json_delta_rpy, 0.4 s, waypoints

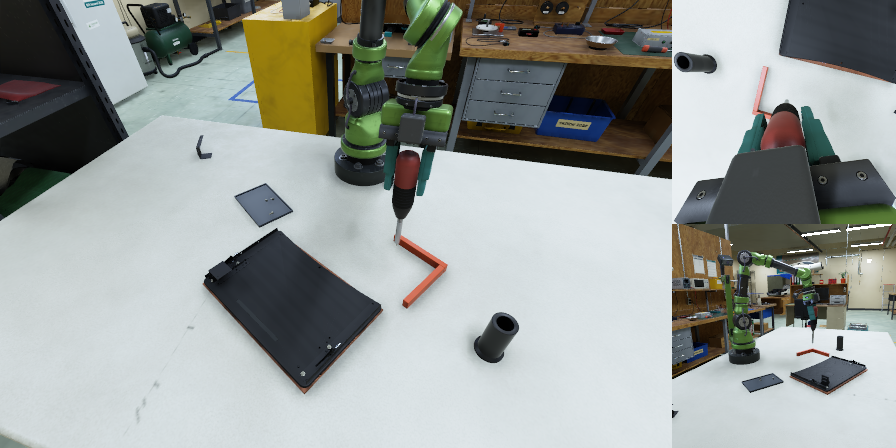R 353 -149 228, 15 -16 -98, -75 -67 -1, 41. Camera 678 -441 542, -65 33 -69, 47 88 -2

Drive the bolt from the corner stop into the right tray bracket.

{"arm": {"position": {"x": -47.5, "y": -82.4, "z": 3.9}, "rotation": {"roll": -0.6, "pitch": 0.7, "yaw": -27.0}, "grip": 0.33}}
